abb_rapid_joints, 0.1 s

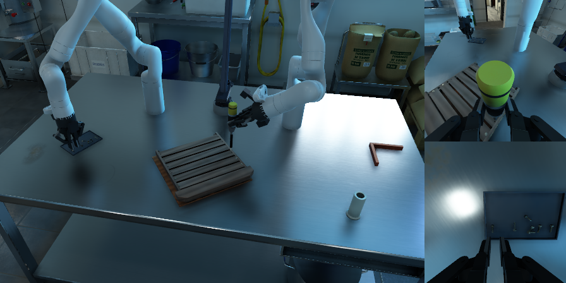R joints -20 38 16 108 -17 36 -72, 435 -551 51, 0 0 -100, -88 48 0, 15. L joints 2 30 6 122 -60 69 -28, 359 101 193, -19 -79 -58, -97 24 -1, 31. Camera 1415 218 914, -78 -15 -61, -19 98 0
T_ROB_R: MoveAbsJ [-19.9,38.2,15.8,108.2,-16.9,35.9,-72.2], vmax, fine, tool0;
T_ROB_R: g_MoveTo 15.0;
T_ROB_L: MoveAbsJ [2.2,29.8,6.3,122.1,-60.0,68.5,-27.7], vmax, fine, tool0;
T_ROB_L: g_MoveTo 31.4;

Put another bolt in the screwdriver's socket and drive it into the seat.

T_ROB_R: MoveAbsJ [-20.3,38.6,15.7,108.2,-17.0,35.4,-71.8], vmax, fine, tool0;
T_ROB_L: MoveAbsJ [2.0,30.2,6.4,122.1,-60.0,68.6,-27.2], vmax, fine, tool0;
T_ROB_L: g_MoveTo 0.4;
